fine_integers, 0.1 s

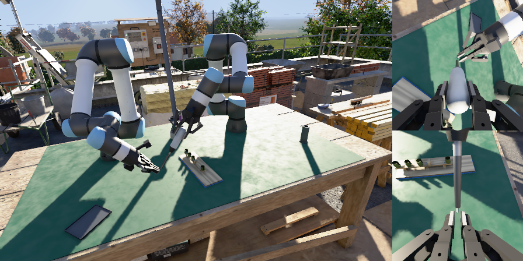R 489 -239 122, 0 69 -72, 100 0 0, 10. L 487 -100 268, 1 -59 -81, -57 -67 47, 32. Camera 1313 -317 676, -85 29 -43, 35 94 -5
48917,-23929,12160,-17680,-17777,-7146,1000,48742,-9998,26849,24214,-7551,2628,3169

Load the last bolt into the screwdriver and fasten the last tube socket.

48918,-25103,12407,-17680,-17776,-7124,1000,48746,-9409,27682,24184,-7542,2648,2185
